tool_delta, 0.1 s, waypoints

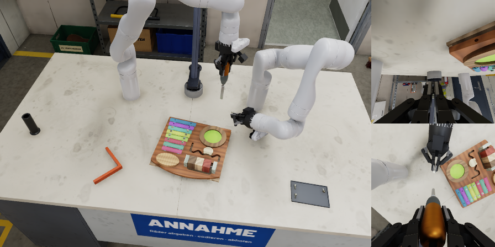R 171 802 1012, 2 100 -1, -72 1 -69, 34. L 234 1017 935, -50 51 70, -82 -4 -56, 4. Camera 1103, 0 75 66, 100 0 0

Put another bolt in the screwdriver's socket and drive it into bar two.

R500500499500498500466 L465505556495489492496
